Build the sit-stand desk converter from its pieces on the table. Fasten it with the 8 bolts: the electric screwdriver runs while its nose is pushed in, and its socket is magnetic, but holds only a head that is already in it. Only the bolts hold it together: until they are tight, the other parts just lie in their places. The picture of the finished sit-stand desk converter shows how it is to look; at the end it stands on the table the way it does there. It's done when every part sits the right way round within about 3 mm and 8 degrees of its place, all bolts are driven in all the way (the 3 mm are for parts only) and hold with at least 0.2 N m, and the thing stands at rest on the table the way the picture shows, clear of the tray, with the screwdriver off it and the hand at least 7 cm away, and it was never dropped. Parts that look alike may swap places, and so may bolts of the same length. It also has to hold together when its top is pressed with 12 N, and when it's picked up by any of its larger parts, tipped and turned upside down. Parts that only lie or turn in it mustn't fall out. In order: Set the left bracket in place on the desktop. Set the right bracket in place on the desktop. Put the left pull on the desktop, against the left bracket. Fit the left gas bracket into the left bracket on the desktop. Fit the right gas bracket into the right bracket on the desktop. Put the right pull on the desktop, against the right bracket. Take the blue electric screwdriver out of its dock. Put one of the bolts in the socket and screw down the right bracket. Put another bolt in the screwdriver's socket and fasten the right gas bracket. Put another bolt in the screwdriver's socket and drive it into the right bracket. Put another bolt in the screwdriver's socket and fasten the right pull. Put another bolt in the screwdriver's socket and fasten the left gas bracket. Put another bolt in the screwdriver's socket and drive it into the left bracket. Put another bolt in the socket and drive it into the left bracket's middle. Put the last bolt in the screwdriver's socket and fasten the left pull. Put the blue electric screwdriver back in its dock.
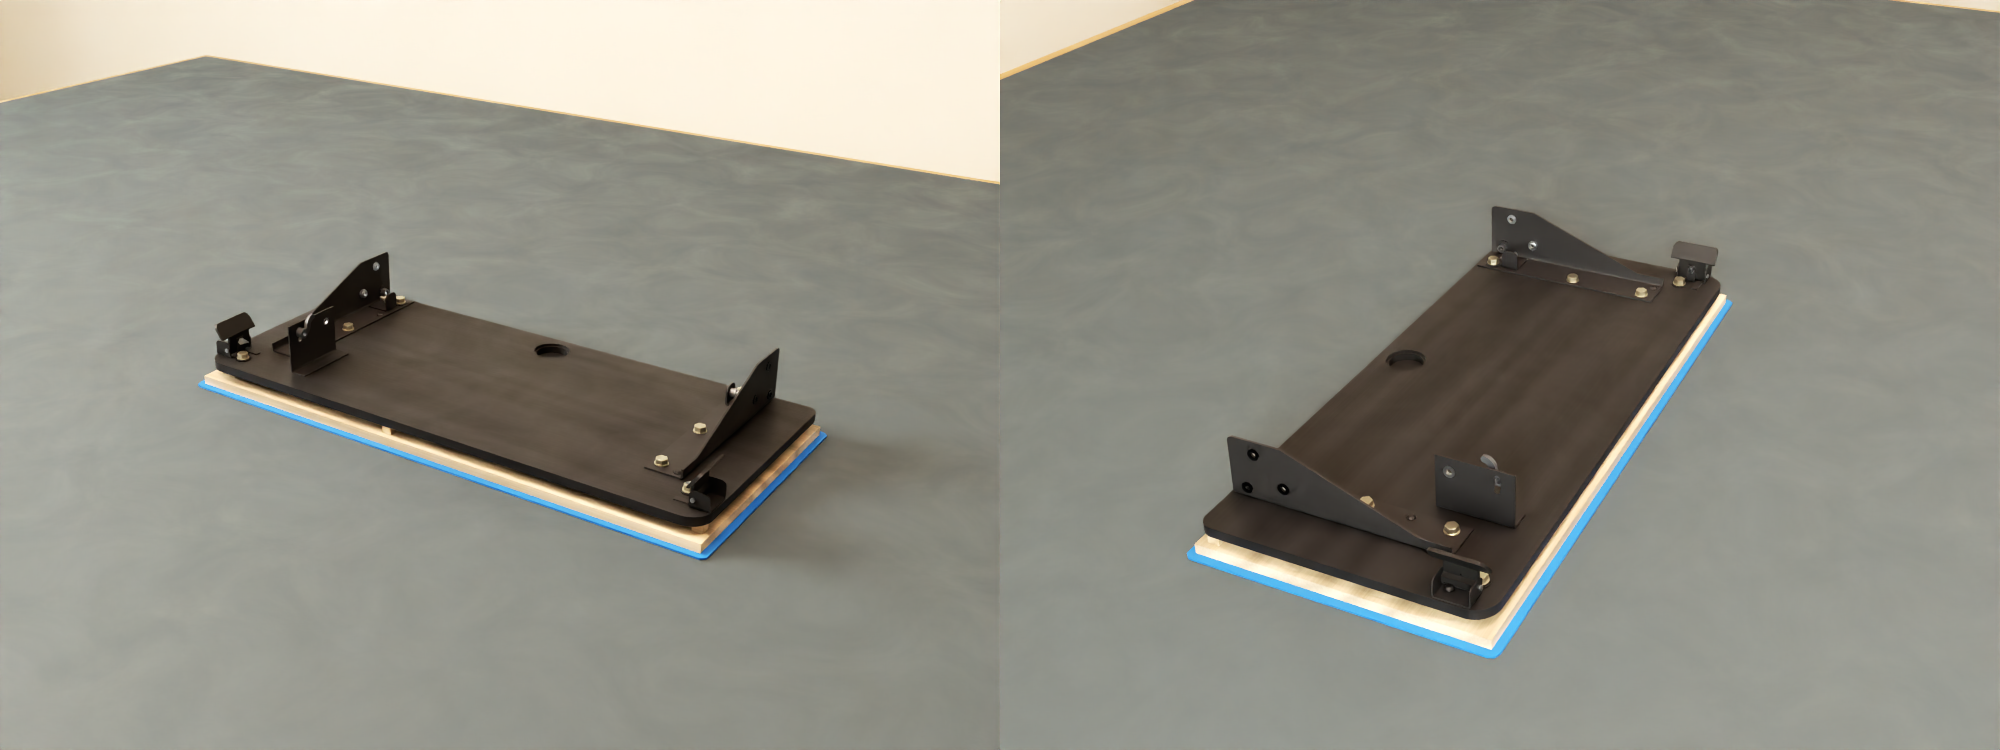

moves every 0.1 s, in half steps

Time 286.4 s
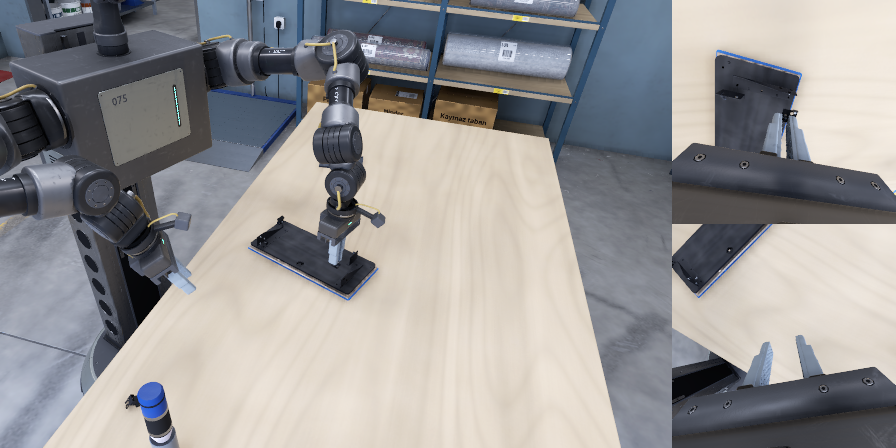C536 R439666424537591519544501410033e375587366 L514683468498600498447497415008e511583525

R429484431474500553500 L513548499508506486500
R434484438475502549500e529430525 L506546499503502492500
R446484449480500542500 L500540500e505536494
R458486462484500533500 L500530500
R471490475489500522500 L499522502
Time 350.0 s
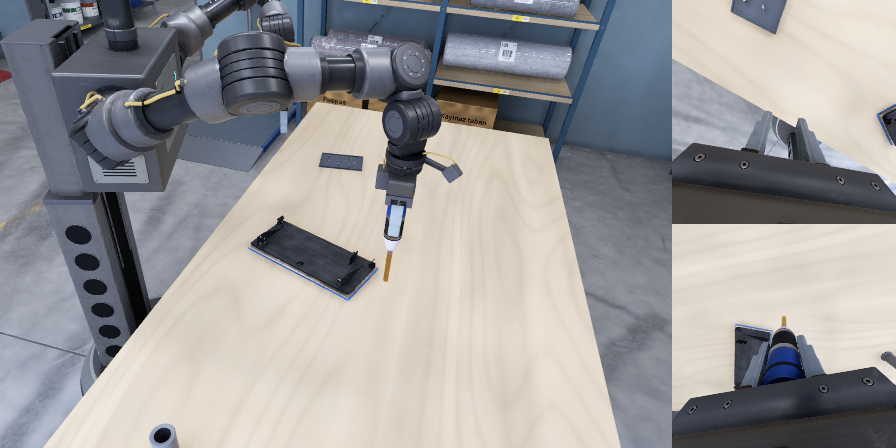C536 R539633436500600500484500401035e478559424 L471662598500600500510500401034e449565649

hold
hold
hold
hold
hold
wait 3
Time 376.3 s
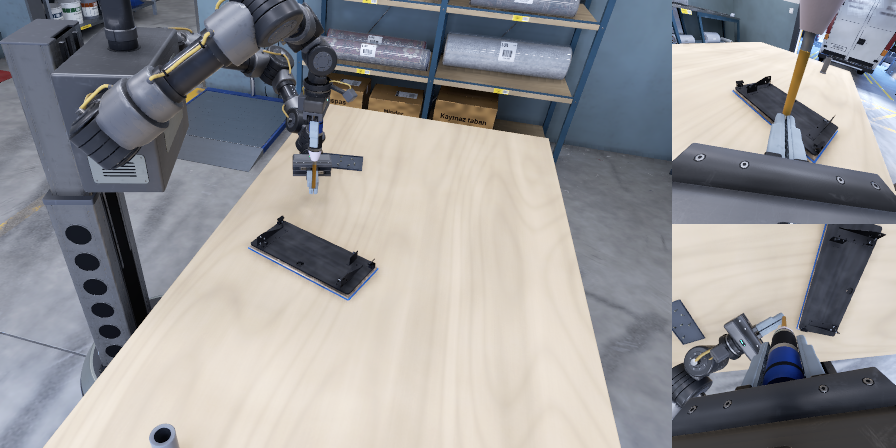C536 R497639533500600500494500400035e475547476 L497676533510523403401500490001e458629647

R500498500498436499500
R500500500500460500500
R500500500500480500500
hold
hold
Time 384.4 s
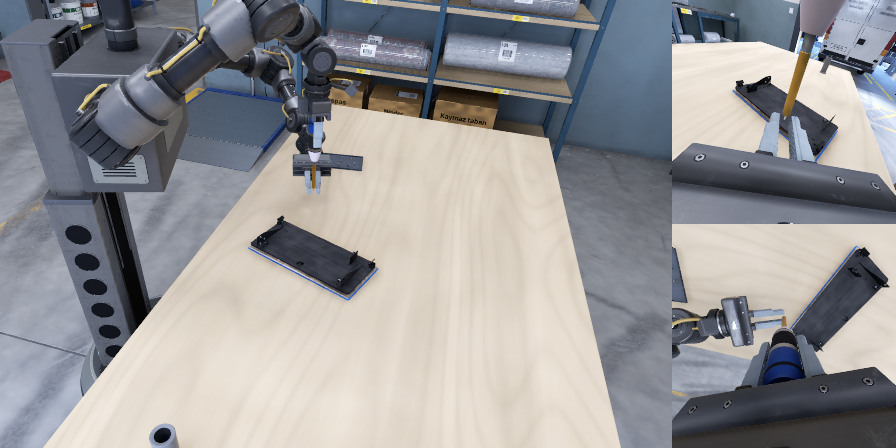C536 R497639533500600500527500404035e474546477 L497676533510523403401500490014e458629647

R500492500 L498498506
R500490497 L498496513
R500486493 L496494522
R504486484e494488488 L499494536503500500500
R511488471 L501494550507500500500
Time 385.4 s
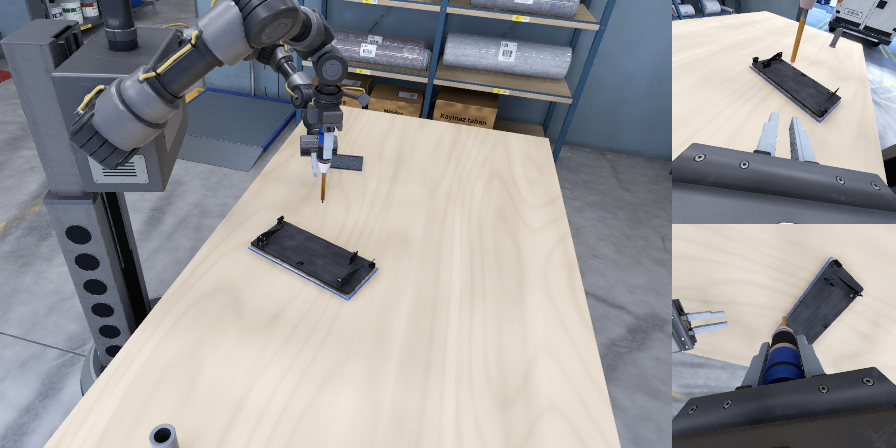C536 R505639515500600500527500404035e475544463 L502676557509545411400502491017e453613657

R539518405e515520427 L546516604554504500500e519410487
R538516406e520532421 L547516605556504501503
R538518406e519538422 L550516605556504501500
R539518408e514536426 L547516605555504502505e531444461
R537518411e512536432 L546514607555506502500e533458457
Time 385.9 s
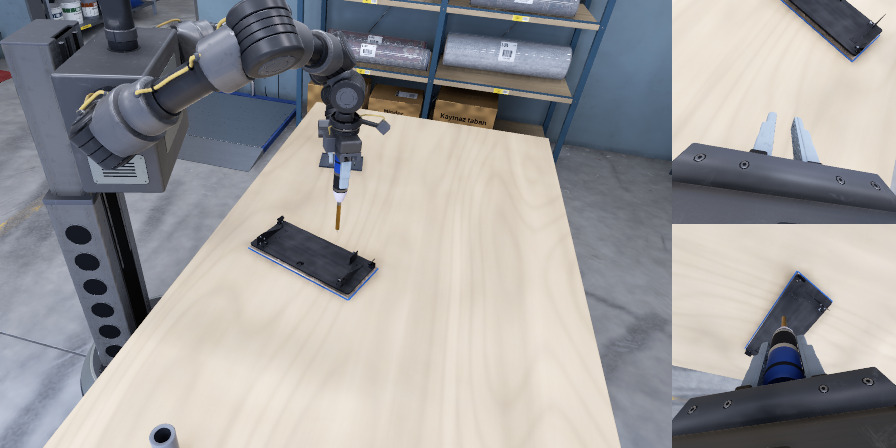C536 R516644491500600500527500404035e480552443 L514680584506580441400505496022e458594651

R532520422 L546512607555506502500e537468448
R525524434e509540450 L547512610558506502500e542474442
R518526451 L545512606555506502503
R512524469 L540514598549506503500e543498437
R506520485 L533520581542504503500
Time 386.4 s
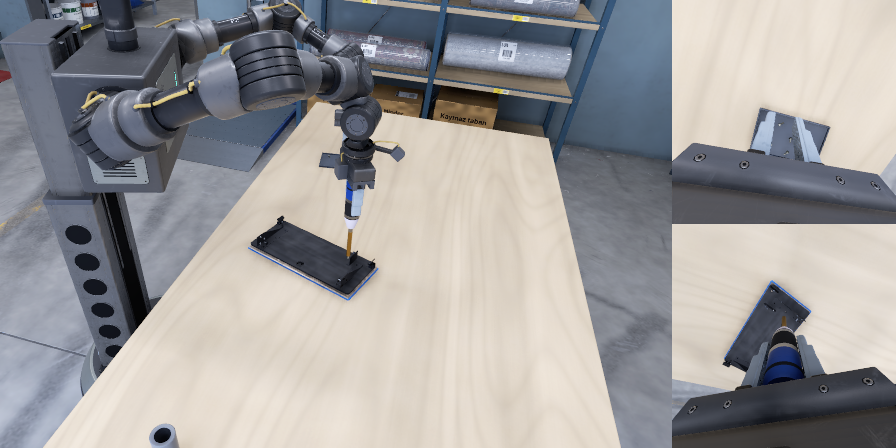C536 R522651475500600500527500404035e482560432 L525683611502598482400502503025e467589638

R502512494 L526528563533504502500
R500506500 L518536543522504501500
L511542523513502499500
L504542508e510540490
Re500500500 L500538503503500500500
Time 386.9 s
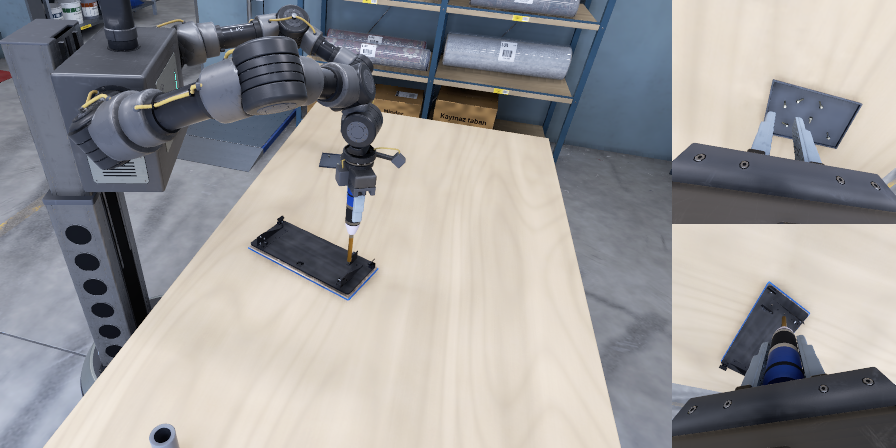C536 R522653474500600500527500404035e483561431 L529692621500600499400500505025e473595630

L499530502
L498522499
L502508497
hold
hold
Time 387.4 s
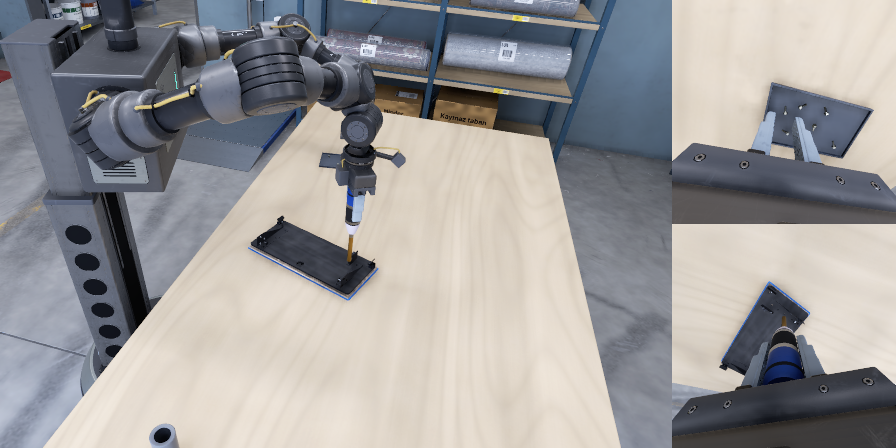C536 R522653474500600500527500404035e483562431 L529697621500600499400500505025e474600629

hold
hold
hold
hold
hold
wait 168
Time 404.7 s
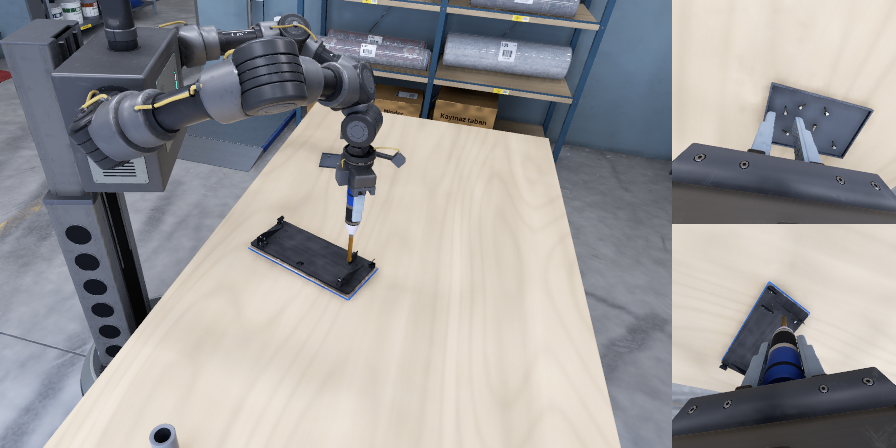C536 R522653475500600500527500404035e483562431 L529698621500600499400500505025e474600629

hold
hold
hold
hold
hold
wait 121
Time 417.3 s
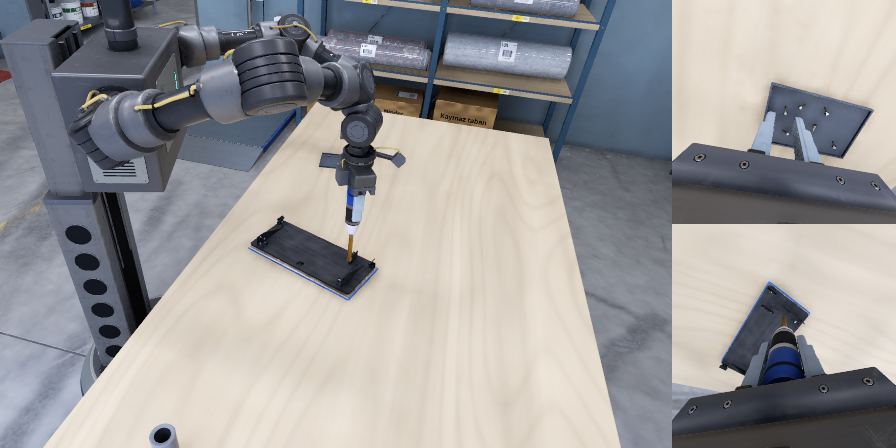C536 R522653475500600500527500404035e483562431 L529698621500600499400500505025e474600629

hold
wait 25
R500502500
R500508500
R498516499
R498522499
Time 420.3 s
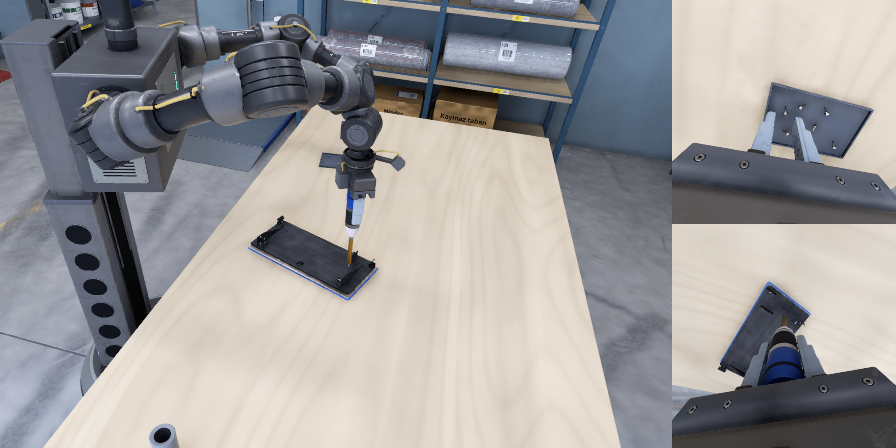C536 R522656474500600500527500404035e483563431 L529698621500600499400500505025e474600629

R498524499
R500522500
R500516500
R500510500
R498504499
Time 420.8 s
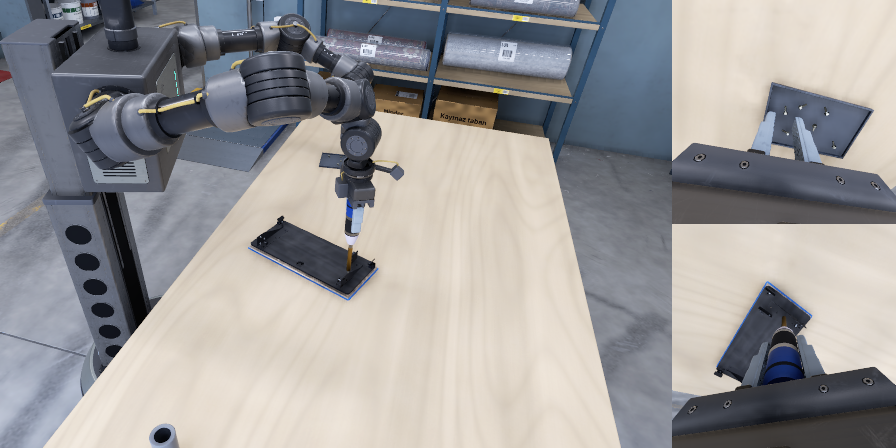C536 R522661474500600500527500404035e485567431 L529698621500600499400500505025e474600629

R497502500
R497502500
hold
hold
R500498500
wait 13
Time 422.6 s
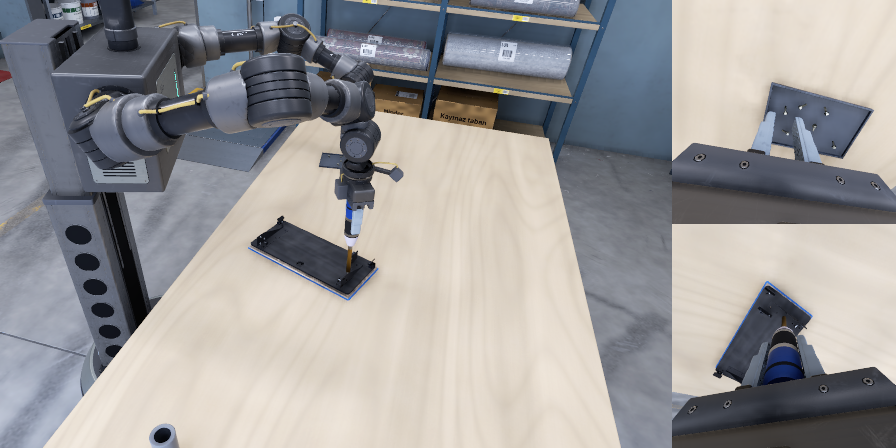C536 R522662474500600500527500404035e485567431 L529698621500600499400500505025e474600629

R499502502
R499504502
R499504502
R500504500
R500506500
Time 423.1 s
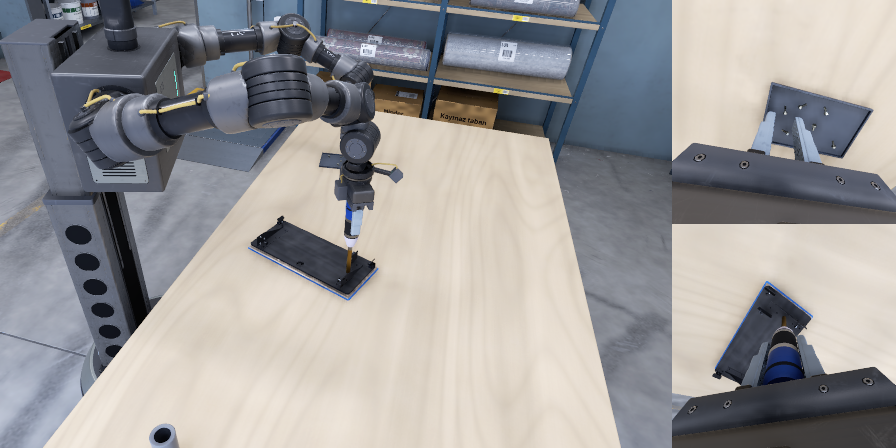C536 R522663474500600500527500404035e485568431 L529697621500600499400500505025e474600629

hold
hold
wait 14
R500506500
hold
R498508499
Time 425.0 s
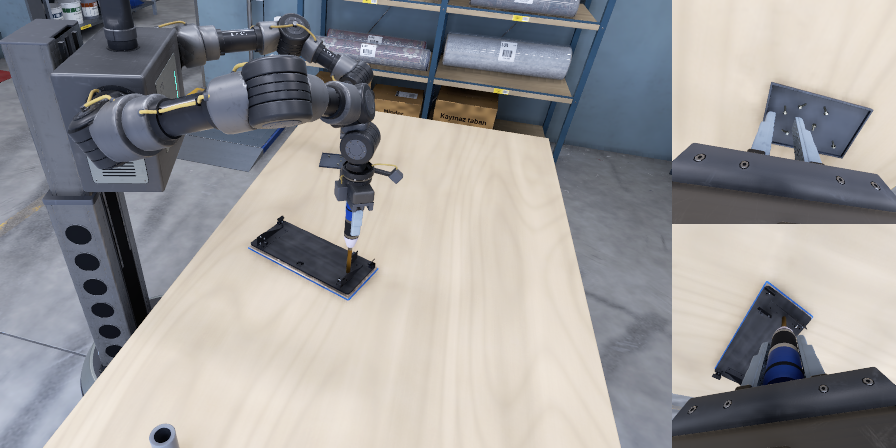C536 R522663474500600500527500404035e485568431 L529697621500600499400500505025e474600629

hold
hold
R500506500
hold
hold
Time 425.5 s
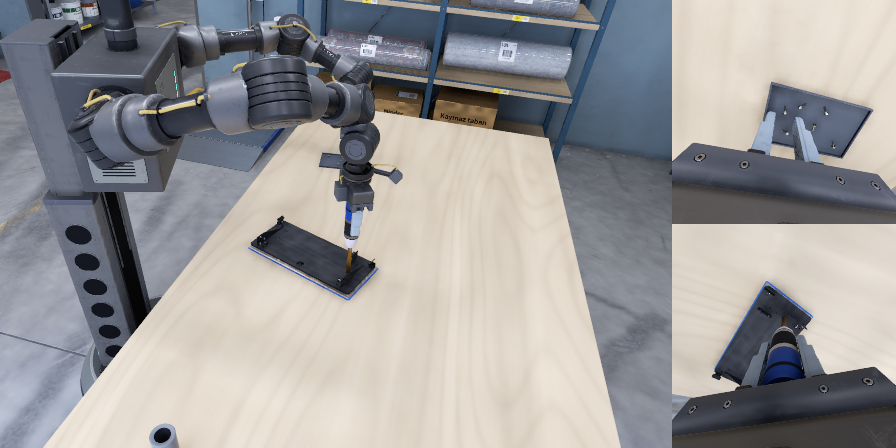C536 R522663474500600500527500404035e486568431 L529697621500600499400500505025e474600629

R500508500
hold
hold
hold
L502500501
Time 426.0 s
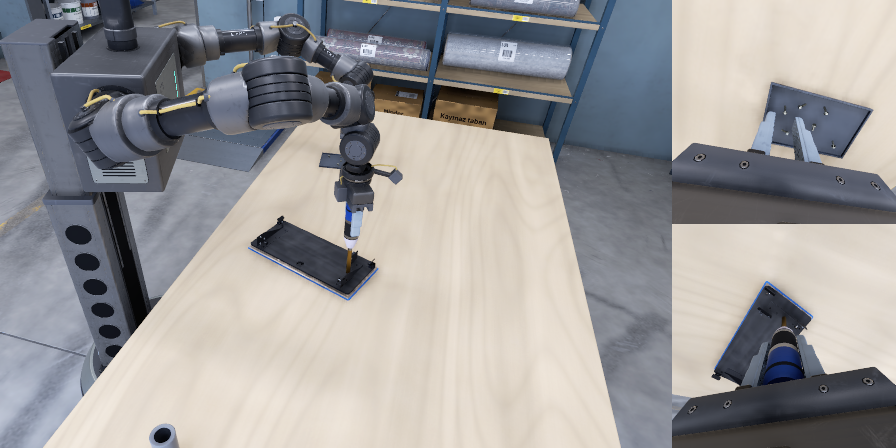C536 R522663474500600500527500404035e486569431 L529697621500600499400500505025e474600629

hold
R500508500
hold
hold
hold
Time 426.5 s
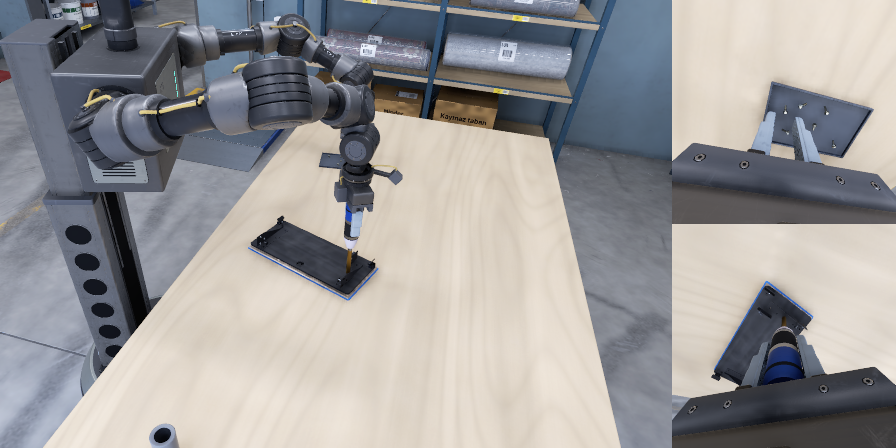C536 R522664474500600500527500404035e486569431 L529697621500600499400500505025e474600629

hold
hold
R500508500
hold
hold
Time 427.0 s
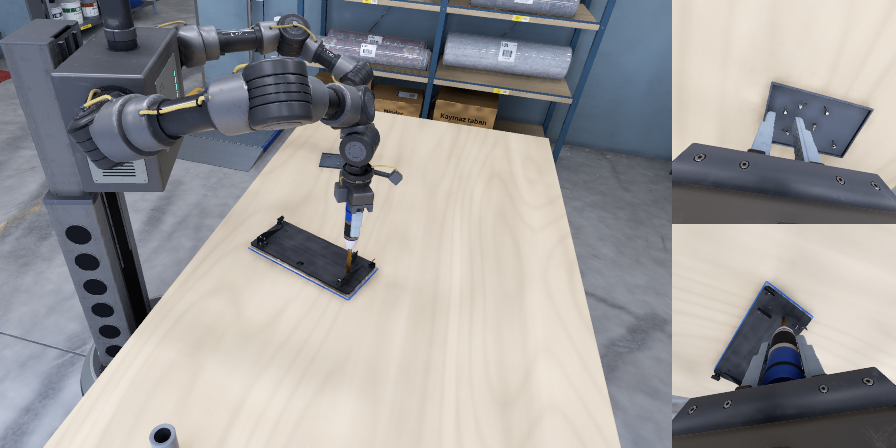C536 R522664474500600500527500404035e486569431 L529697621500600499400500505025e474600629

hold
hold
hold
hold
R498508499
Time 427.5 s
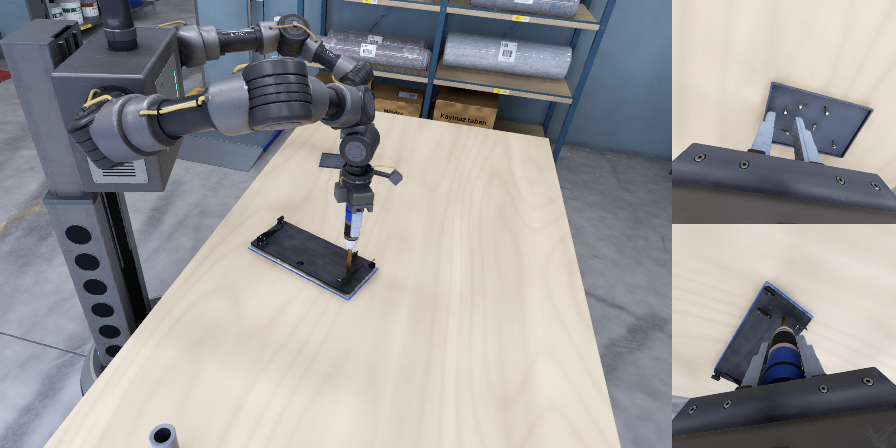C536 R522664474500600500527500404035e486569431 L529697621500600499400500505025e474600629

hold
hold
hold
R500508500
hold
hold
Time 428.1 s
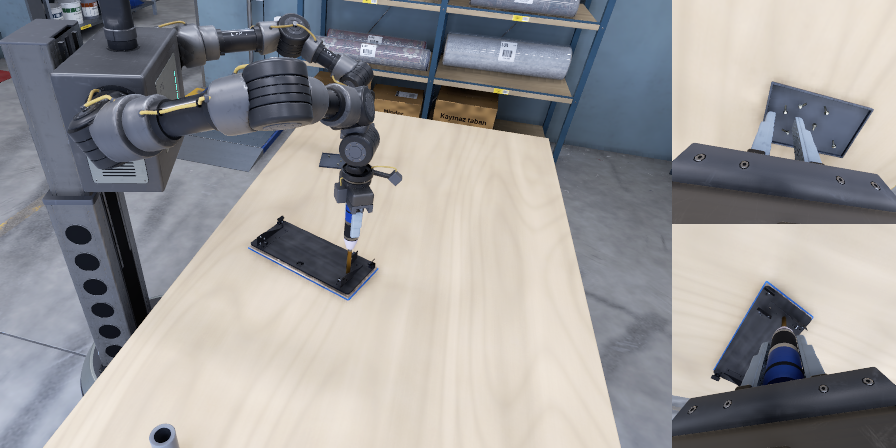C536 R522664474500600500527500404035e486569431 L529697621500600499400500505025e474600629

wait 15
R500506500
R500504500
R500500500
R500498500
R500496500
R500492500
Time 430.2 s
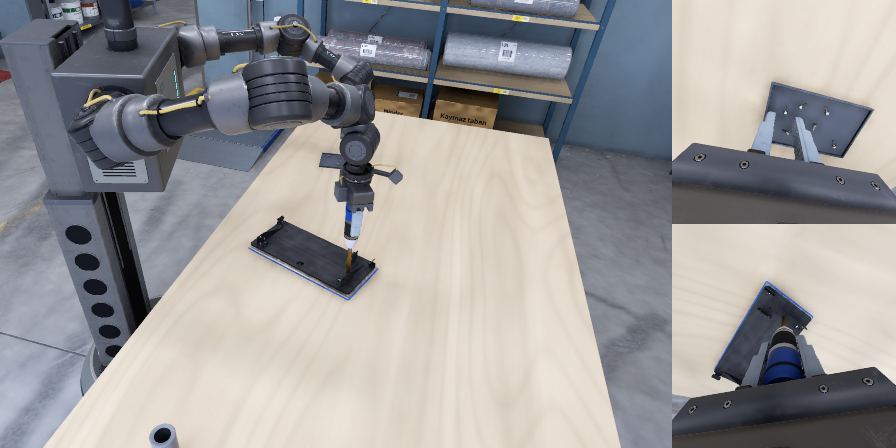C536 R522663474500600500527500404035e486569431 L529697621500600499400500505025e474600629

R498490499
R498488499
hold
hold
R500498500
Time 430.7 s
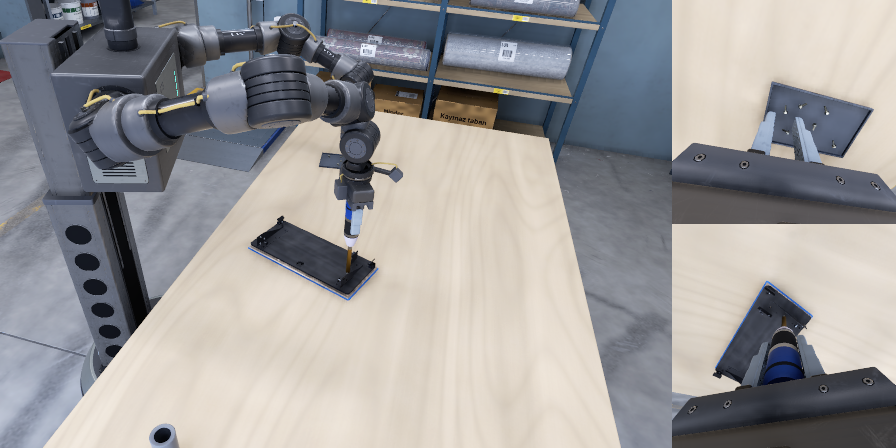C536 R522662474500600500527500404035e485568431 L529697621500600499400500505025e474600629

hold
hold
hold
hold
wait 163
L497498500
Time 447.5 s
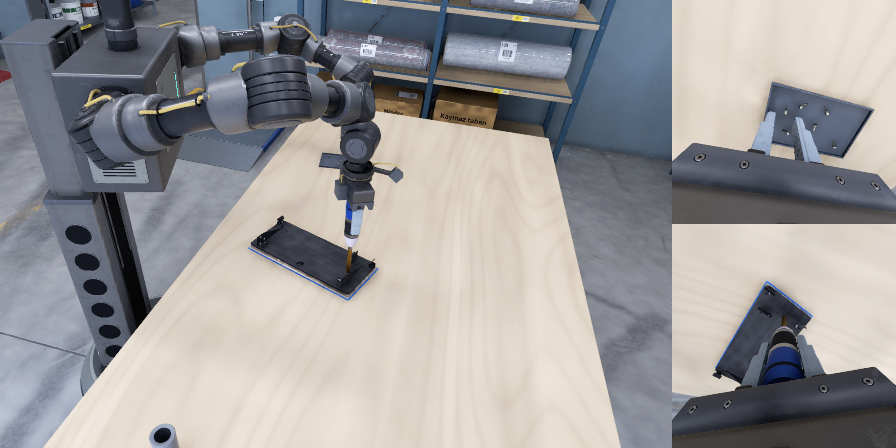C536 R522662474500600500527500404035e485568431 L530697621500600499400500505025e474600629

L493498503500498500500
L487498505500494500500
L477498508500492500500
L469496512500488500500
L461498516500486500500
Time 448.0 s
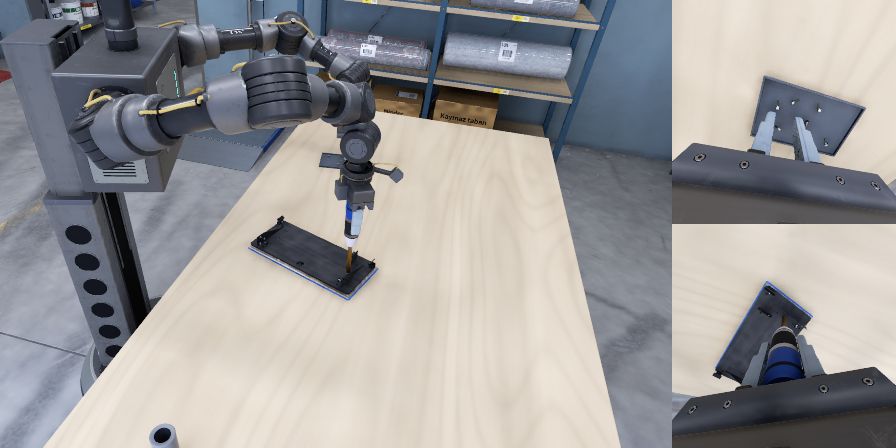C536 R522662474500600500527500404035e485568431 L525697623500600500400500499025e471599634

L460500518500484500500
L462500515500486500500
L472500512500490500500
L481500509499494502500
L490500503499496502500
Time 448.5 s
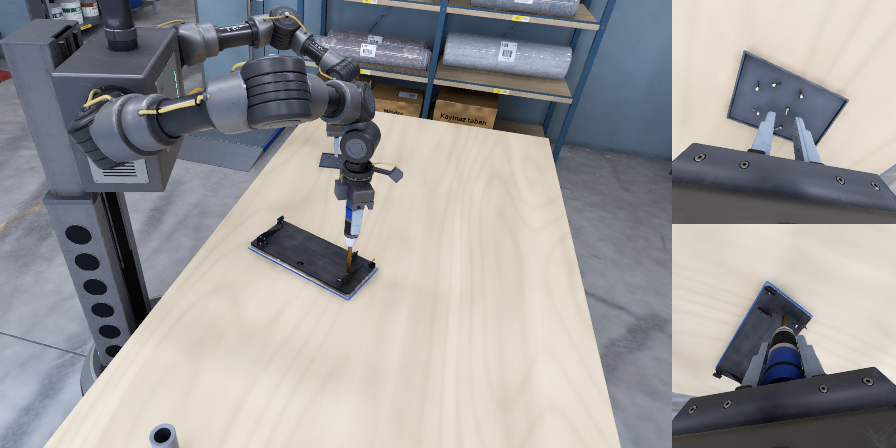C536 R522662474500600500527500404035e485568431 L518697626501600500401501489025e465598643

hold
hold
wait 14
L499500502500500500495
L500502500
L500506500500500500486
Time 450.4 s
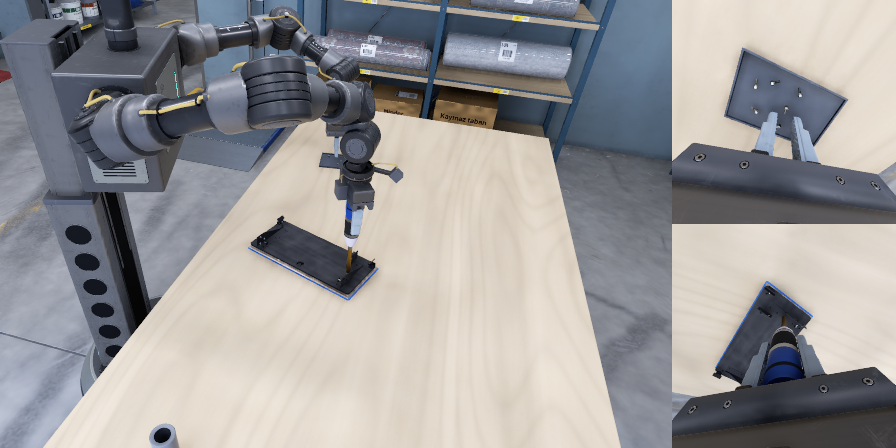C536 R522662474500600500527500404035e485568431 L517697626500600499401500488020e465598643

L500510497
L500512500
L500512500
L500512500
L498510499
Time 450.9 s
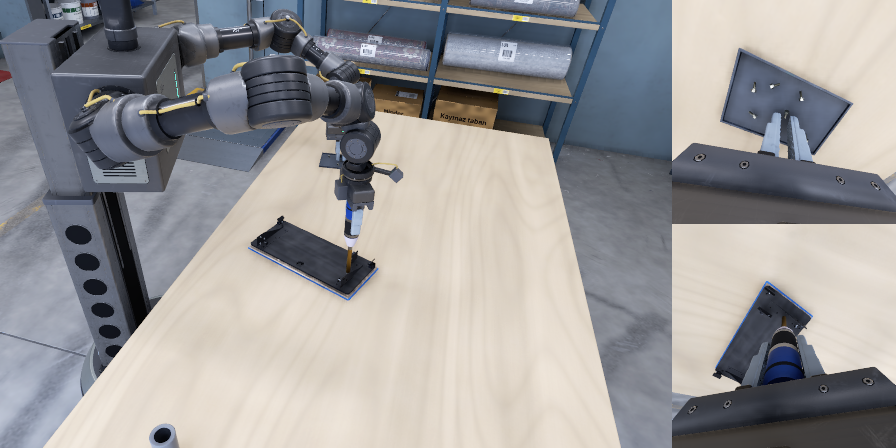C536 R522662474500600500527500404035e485568431 L517701626500600499401500488011e466600642

L498506499501500498503
hold
hold
L500502500499500502496
L500502500499500502486
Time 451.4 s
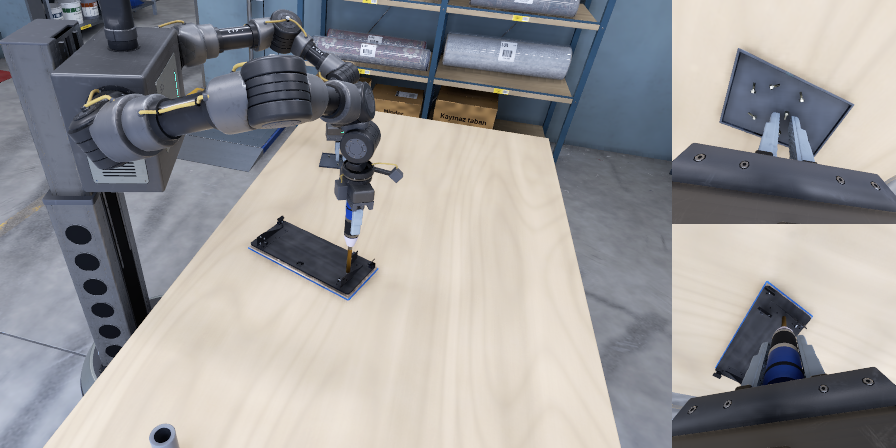C536 R522662474500600500527500404035e485568431 L517701626500600500401500488014e466600642

hold
hold
L497502500
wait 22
R499496502 L499500502
R499492502 L499496502
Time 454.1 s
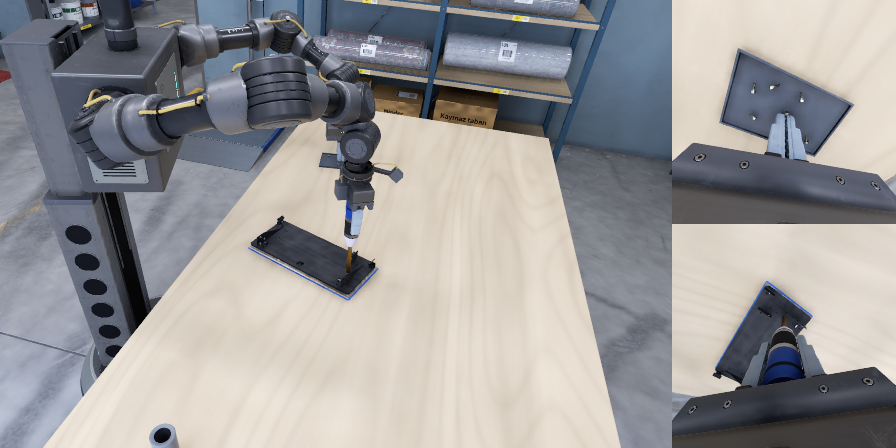C536 R522662474500600500527500404035e485568431 L517701626500600499401500488002e466600642

R500484500 L499488502
R500474500 L498478499
R498464503500502500500 L498468499
R495458511500508500500 L500460500
R489454522500516500500 L500456497
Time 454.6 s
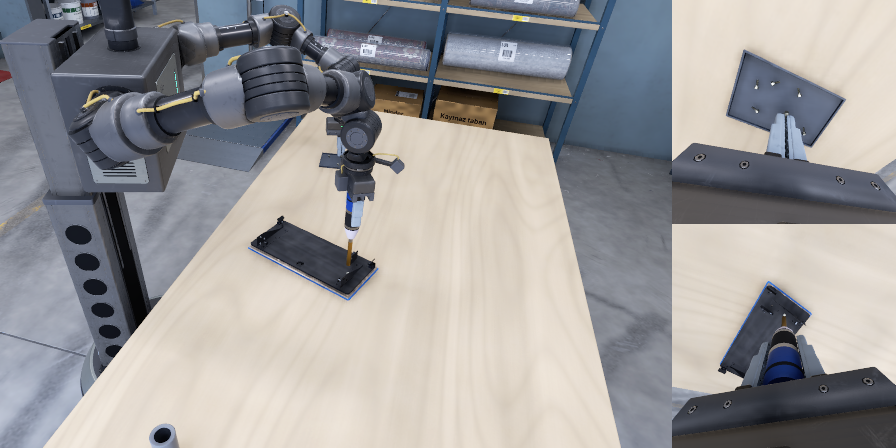C536 R522656475500600500525500403035e484564431 L517695626500600499401500488002e465596643

R483456537500524500500 L499456494498500499500
R478456555500534500500 L496458485493500500500
R469460571500546500500 L492464470486500499500
R465462583500554500500 L486472451477500498500
R461466588500558500500e501478560 L479480426466500495500
